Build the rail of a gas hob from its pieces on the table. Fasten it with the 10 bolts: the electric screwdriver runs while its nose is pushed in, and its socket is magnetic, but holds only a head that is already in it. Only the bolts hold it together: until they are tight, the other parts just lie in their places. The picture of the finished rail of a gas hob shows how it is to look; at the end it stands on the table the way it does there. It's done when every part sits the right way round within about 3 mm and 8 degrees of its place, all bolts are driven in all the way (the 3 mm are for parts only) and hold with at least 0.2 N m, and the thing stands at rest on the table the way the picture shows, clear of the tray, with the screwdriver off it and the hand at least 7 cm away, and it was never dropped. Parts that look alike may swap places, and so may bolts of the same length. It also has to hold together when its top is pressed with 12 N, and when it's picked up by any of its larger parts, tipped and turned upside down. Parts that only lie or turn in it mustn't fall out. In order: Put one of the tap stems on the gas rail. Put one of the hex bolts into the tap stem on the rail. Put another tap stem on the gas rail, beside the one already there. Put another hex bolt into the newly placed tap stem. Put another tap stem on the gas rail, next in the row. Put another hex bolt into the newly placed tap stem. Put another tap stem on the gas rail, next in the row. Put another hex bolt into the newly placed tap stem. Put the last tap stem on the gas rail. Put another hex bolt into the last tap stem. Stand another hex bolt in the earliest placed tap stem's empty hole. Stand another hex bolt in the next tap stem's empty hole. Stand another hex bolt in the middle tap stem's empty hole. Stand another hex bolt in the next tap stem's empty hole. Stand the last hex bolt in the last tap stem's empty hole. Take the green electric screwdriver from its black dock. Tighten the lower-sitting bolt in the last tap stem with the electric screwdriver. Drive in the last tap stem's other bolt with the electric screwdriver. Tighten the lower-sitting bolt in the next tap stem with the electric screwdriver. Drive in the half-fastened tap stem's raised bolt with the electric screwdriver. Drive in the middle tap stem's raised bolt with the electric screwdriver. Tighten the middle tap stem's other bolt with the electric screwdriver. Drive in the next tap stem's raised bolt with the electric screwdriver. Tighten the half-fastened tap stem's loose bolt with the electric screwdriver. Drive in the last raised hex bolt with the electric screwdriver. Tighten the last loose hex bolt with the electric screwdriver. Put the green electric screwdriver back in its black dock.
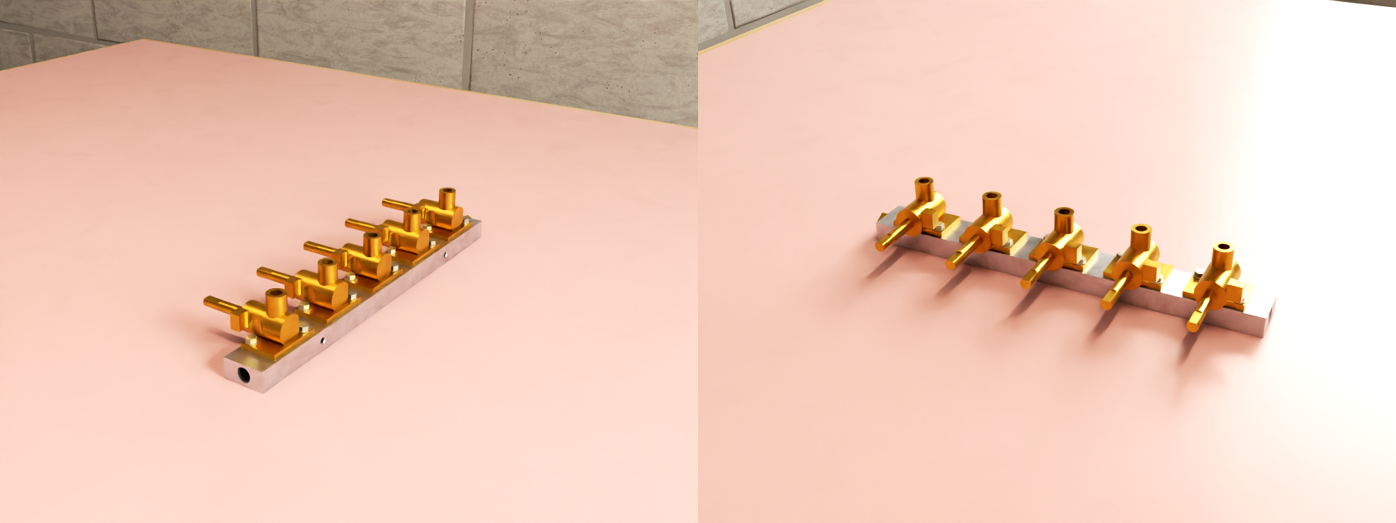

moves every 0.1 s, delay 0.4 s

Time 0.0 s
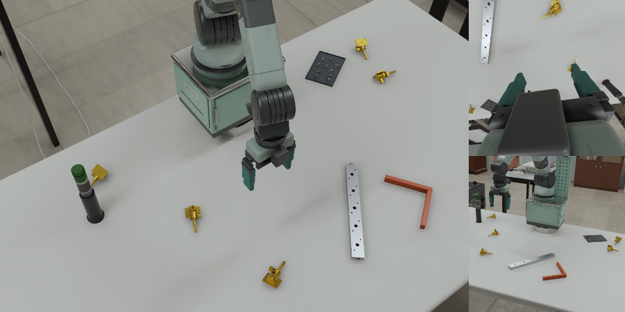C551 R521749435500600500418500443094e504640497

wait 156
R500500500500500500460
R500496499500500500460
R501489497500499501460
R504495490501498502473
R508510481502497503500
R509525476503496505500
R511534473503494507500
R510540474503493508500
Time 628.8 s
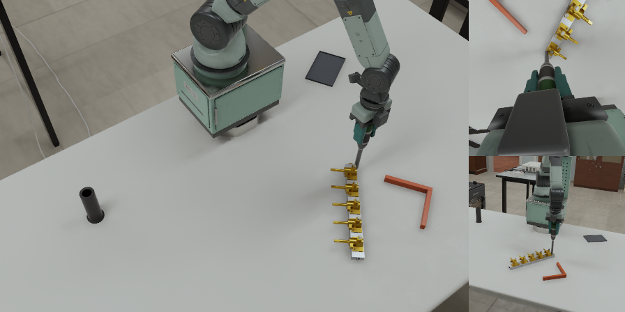C551 R588776486502600499418501443032e545652510

hold
R498504501
hold
hold
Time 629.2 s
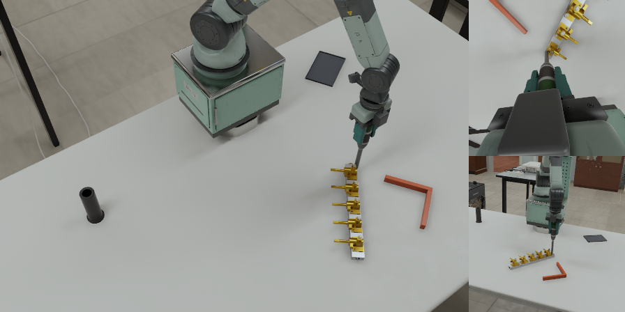C551 R588776486502600499418501443032e545651510

R498505501
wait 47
R498503501
R497501501
R498500501
R498500501
R499498501
hold
R500497500
R500496500
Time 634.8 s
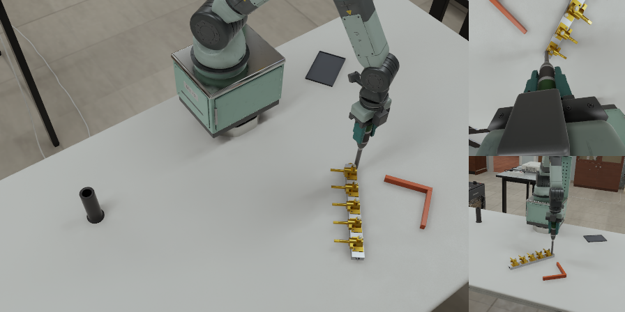C551 R588775486502600500418501443032e545651510

hold
hold
hold
hold
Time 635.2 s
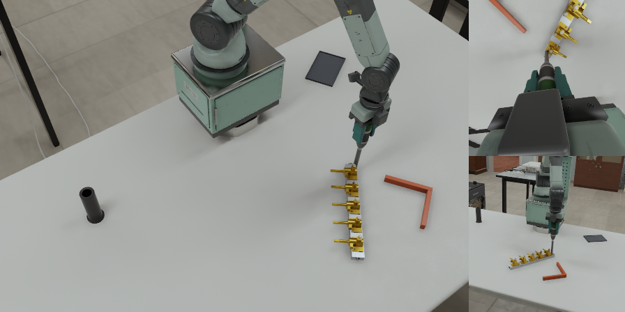C551 R588775486501600500418500443032e545651510

hold
R500499500
hold
hold
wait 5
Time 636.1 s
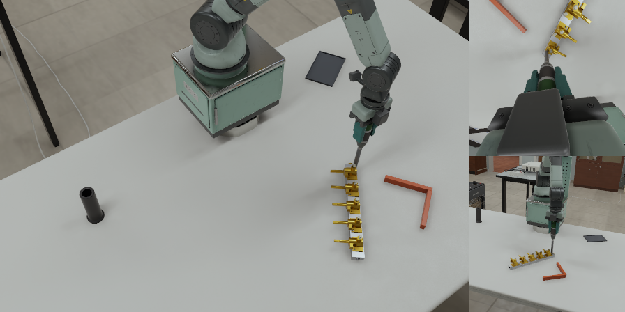C551 R588775486500600500418500443032e544651510

hold
hold
hold
hold
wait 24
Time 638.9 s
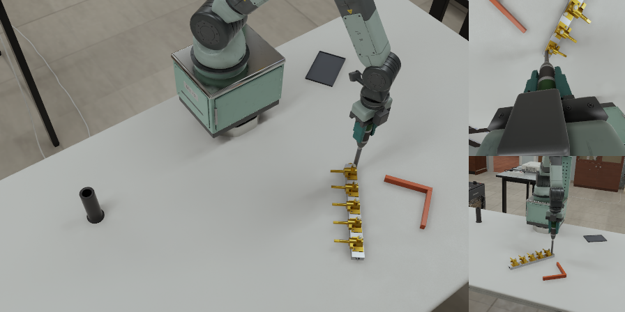C551 R588775486500600500418500443032e544651510

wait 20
R501500500
hold
R501500500
hold
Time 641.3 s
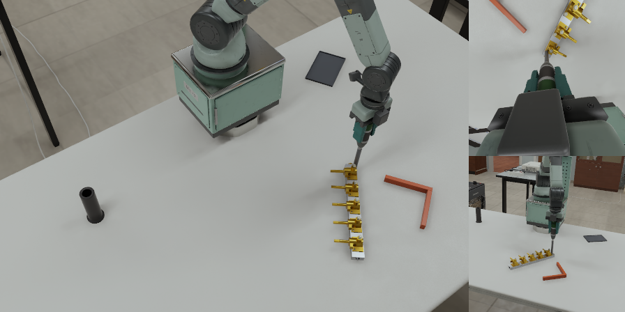C551 R588774486500600500418500443032e544651510

R501500500
hold
R500500500
R500500500
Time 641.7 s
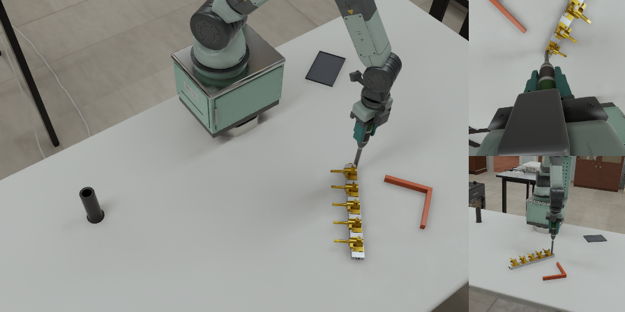C551 R588775486500600500418500443032e545651510

hold
R500500500
hold
hold
hold
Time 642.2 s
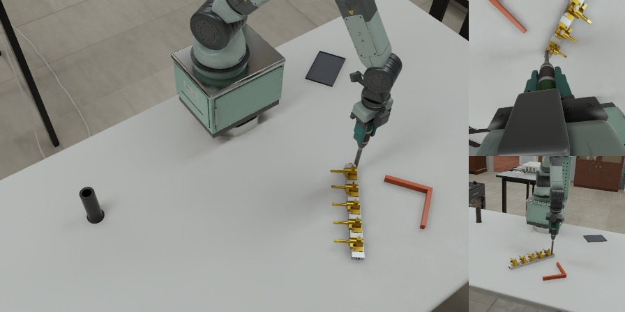C551 R588775486500600500418500443032e545652510

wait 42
R500500500
R500502500
R500504500
R500505500
hold
R500503500
R500504500
hold
hold
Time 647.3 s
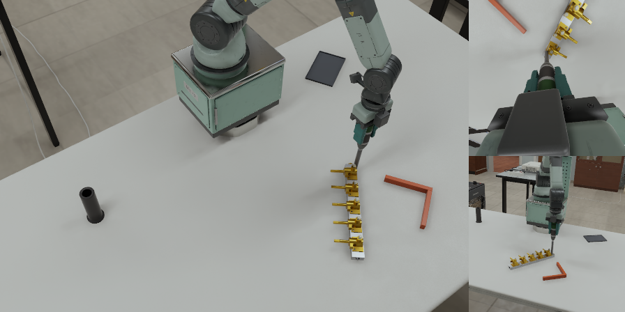C551 R588776486500600500418500443032e546652510

R500504501
hold
hold
R500504500
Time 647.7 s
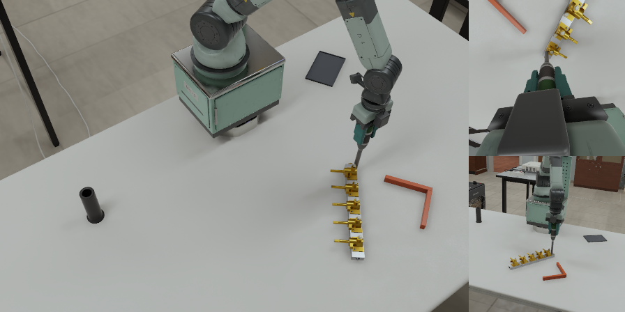C551 R589776486500600500418500443032e546652509

hold
R500504500
hold
hold
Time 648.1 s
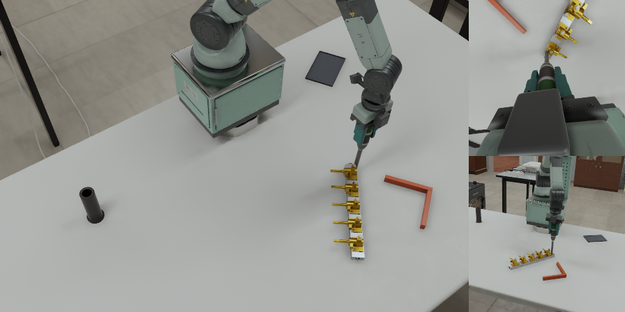C551 R589776486500600500418500443032e546652510

R500504500
hold
R500504501
hold
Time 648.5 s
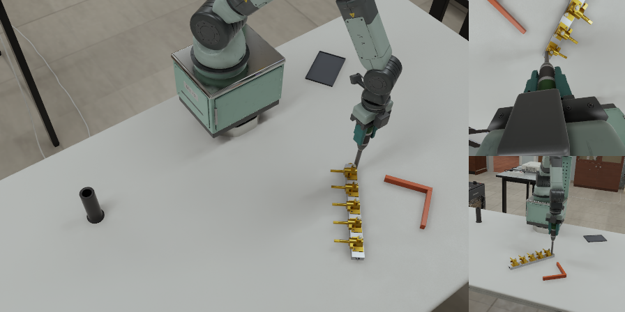C551 R589777486500600500418500443032e546653509

R500504500
R500504500
hold
hold
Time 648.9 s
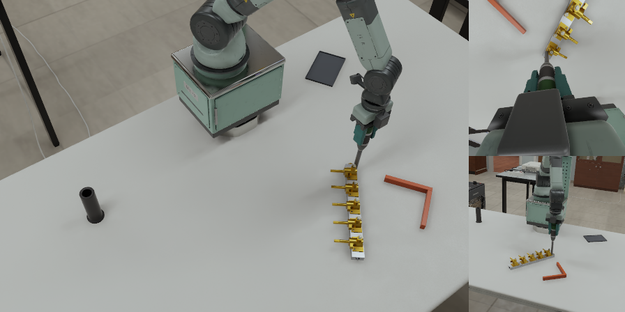C551 R589777486500600500418500443032e546653509

R499505500
hold
R500504501
R500504501
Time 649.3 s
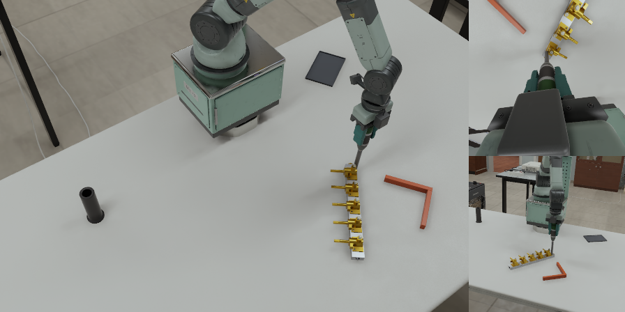C551 R589777486499600500418500443032e546653509

hold
hold
R500504500
R500505500
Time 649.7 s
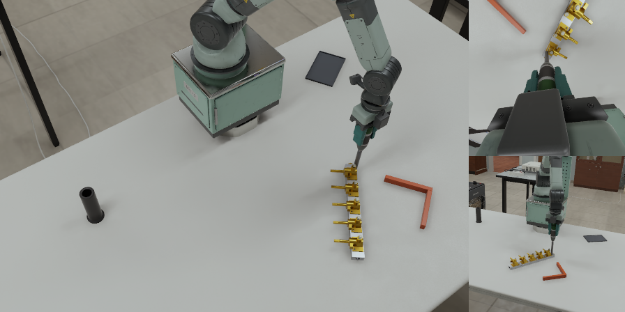C551 R589777486500600500418500443032e546653509

hold
hold
hold
hold
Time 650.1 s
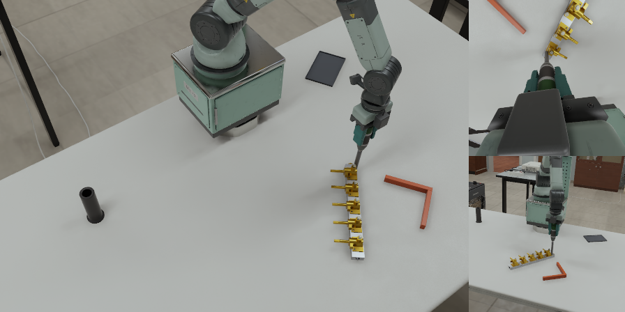C551 R589777486500600500418500443032e547653509

hold
hold
hold
R499505501
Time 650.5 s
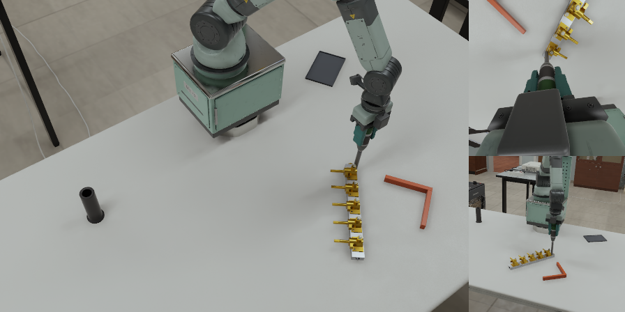C551 R589778486500600500418500443032e547653509

hold
hold
hold
hold
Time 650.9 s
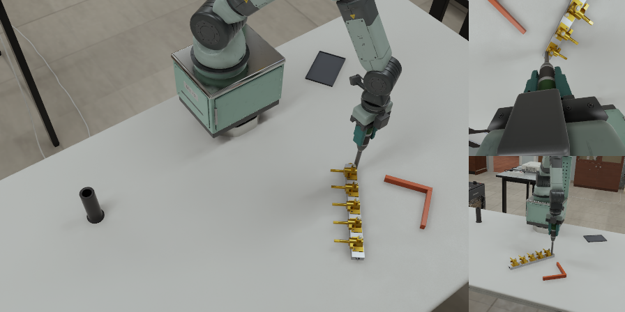C551 R589778486500600500418500443032e547653509

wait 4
Re504502501
hold
R500504501
hold
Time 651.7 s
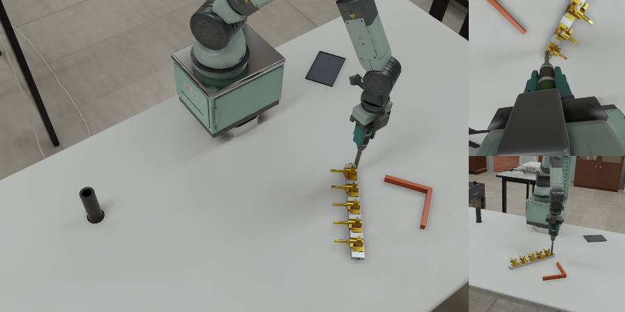C551 R589778486500600500418500443032e547653509

hold
hold
hold
hold
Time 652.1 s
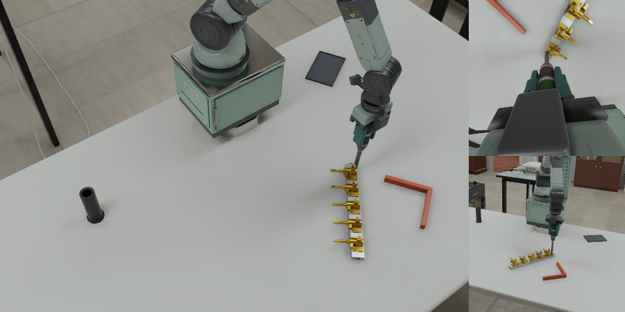C551 R589778486500600500418500443032e547653510

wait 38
R499492500
R499475500
R499466500
R500464499
R499474496
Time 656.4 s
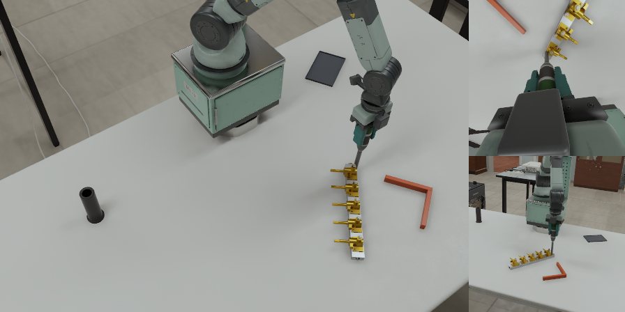C551 R589778486500600500418500443032e547653510

R498487491
R498497488
R498500487
R498501491
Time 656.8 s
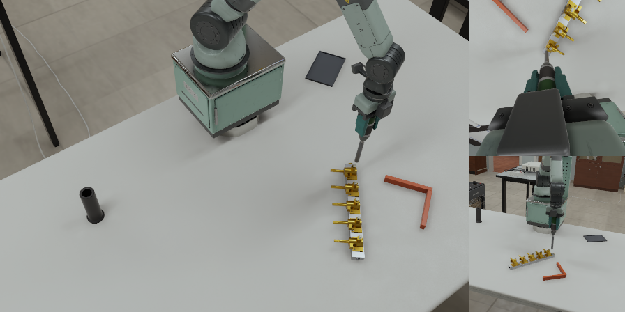C551 R588766485500600500418500443032e540647513

hold
hold
hold
hold
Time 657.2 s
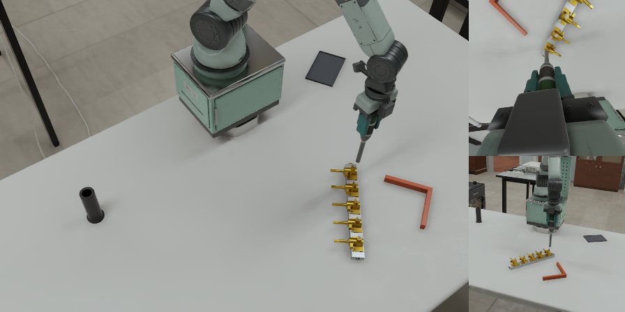C551 R587763481500600500418500443032e539646512

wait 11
R499500501
R497504505
R496507506
R497507504
R499505501
R500504501
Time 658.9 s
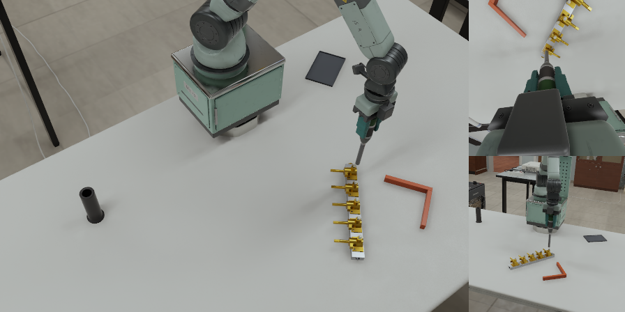C551 R587763480500600500418500443032e539647511

R500503500
R500503500
R499504500
R499504501
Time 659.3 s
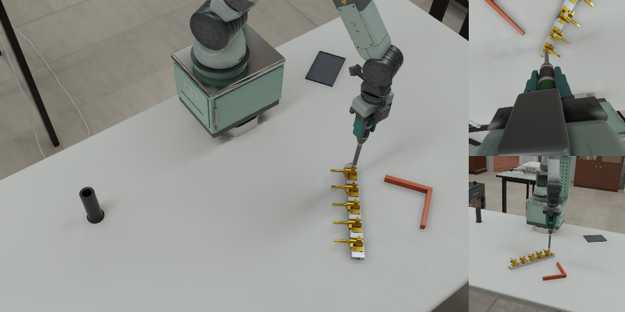C551 R586766482500600500418500443032e540647511

R499504501
hold
R500502500
hold
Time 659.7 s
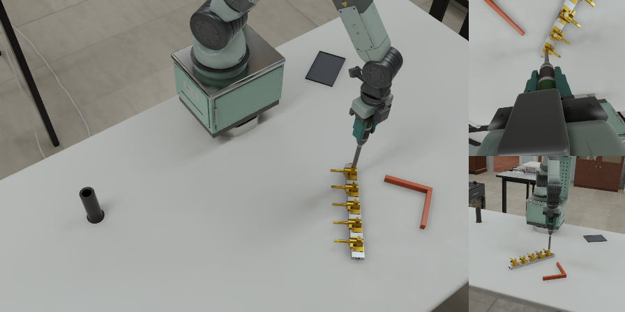C551 R586767482500600500418500443032e540648511

hold
hold
hold
hold
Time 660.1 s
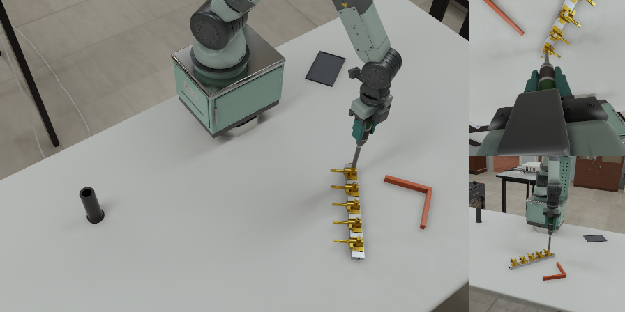C551 R586768482500600500418500443032e541648511

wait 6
R500501500
R500495500
R500490500
R500489500
R499491499
R498493496
R496496492
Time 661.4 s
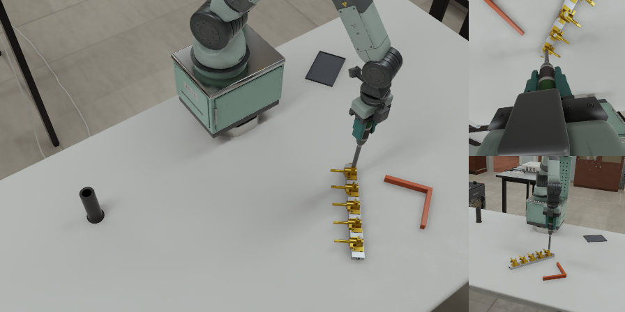C551 R586767482500600500418500443032e540648511

R494502491
R494507492
R497509495
R499510498
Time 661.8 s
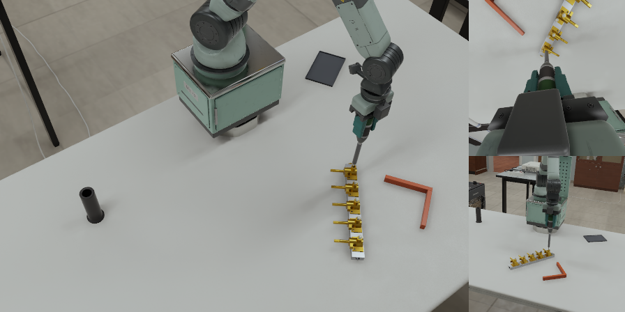C551 R585764481500600500418500443032e538646512

R500511500
R500511501
R500510500
R500509500
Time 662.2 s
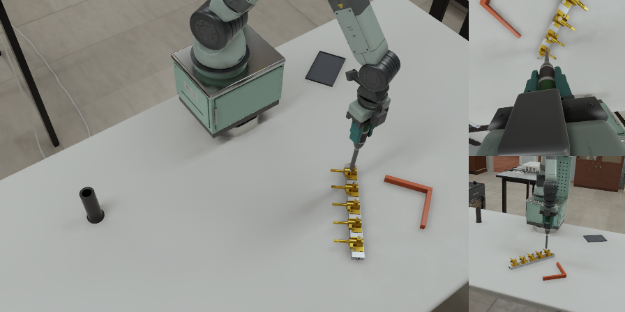C551 R583767478500600500418500443032e538647509

R500507500
R500505500
hold
hold
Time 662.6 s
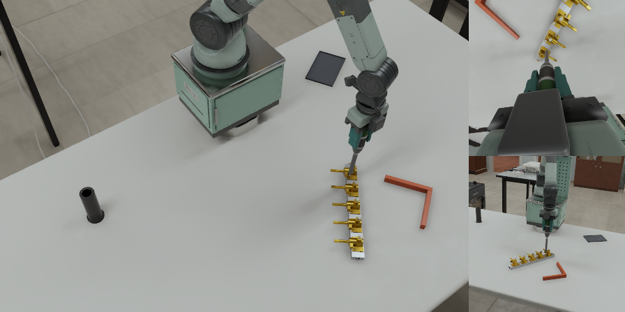C551 R583772478500600500418500443032e541649508

hold
hold
hold
hold
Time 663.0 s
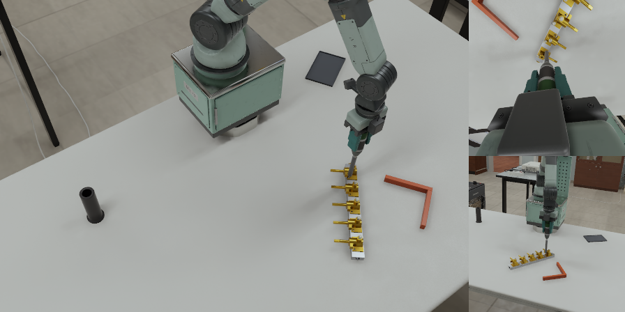C551 R583774478500600500418500443032e542651507

R500500500
R500502500
R499504500
R499505501
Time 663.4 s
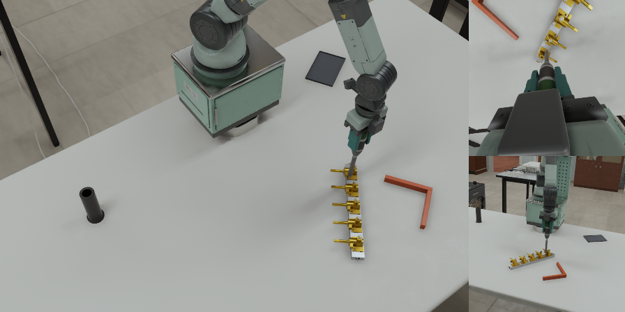C551 R583774478500600500418500443032e542651507

R499505501
R500505501
R499506501
hold
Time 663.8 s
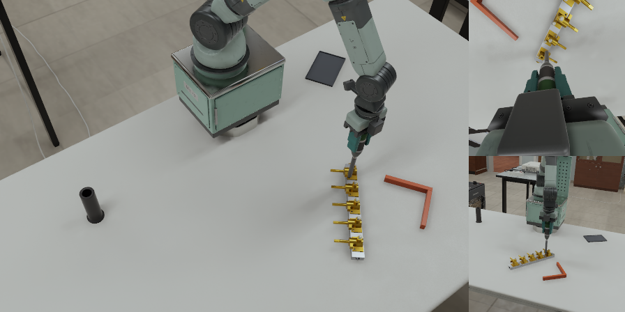C551 R583775478500600500418500443032e543651507

hold
hold
R499504501
hold
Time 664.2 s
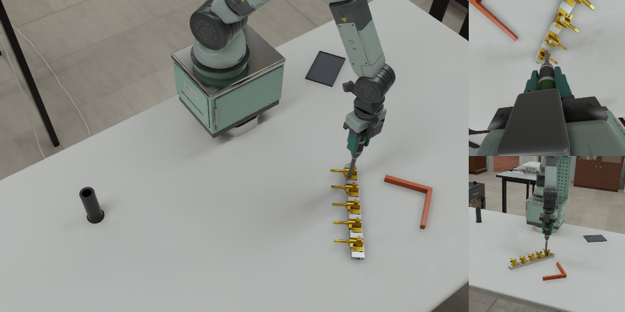C551 R583776478501600500418500443032e543652506

R499504500
hold
R499504501
R499505501
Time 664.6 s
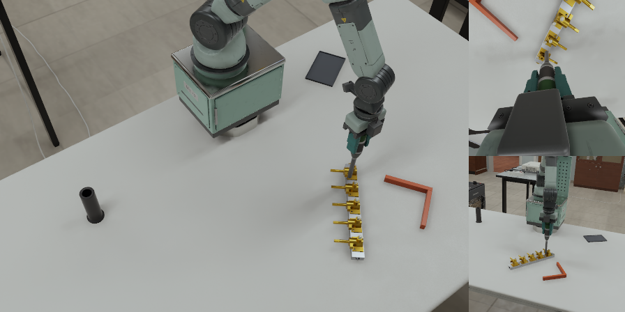C551 R583776478501600500418500443032e543652506

hold
hold
hold
hold
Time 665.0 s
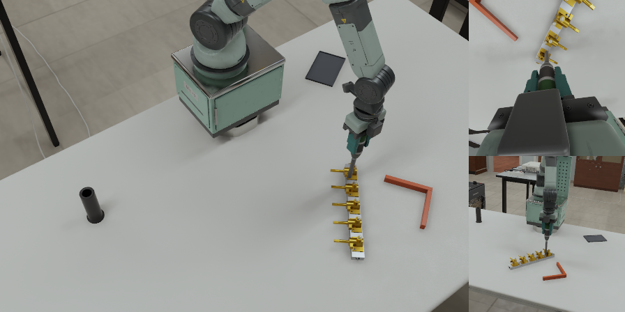C551 R583777478501600500418500443032e543652506

hold
R499504501
R499505501
hold
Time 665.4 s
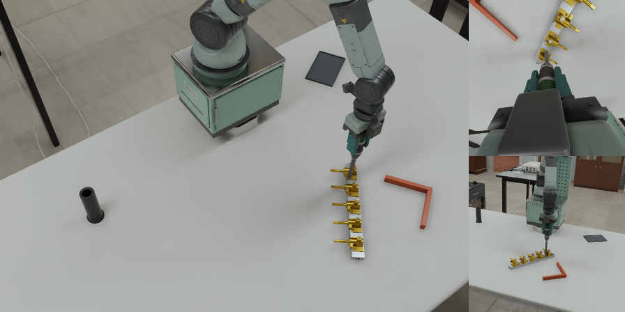C551 R583777478501600500418500443032e544652506

hold
hold
hold
hold
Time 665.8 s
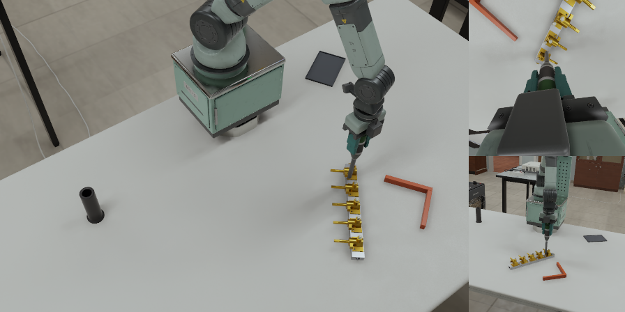C551 R583777478501600500418500443032e544652506

hold
R499505501
hold
hold
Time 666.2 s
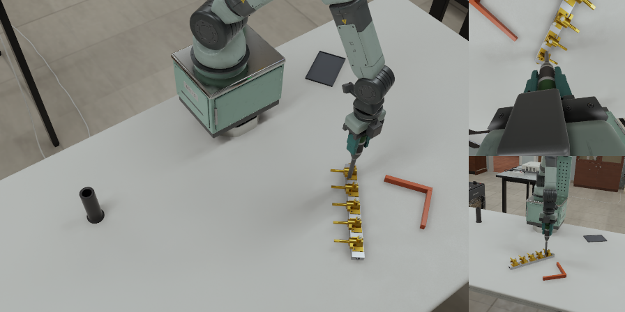C551 R583777478501600500418500443032e544652506

hold
hold
hold
hold
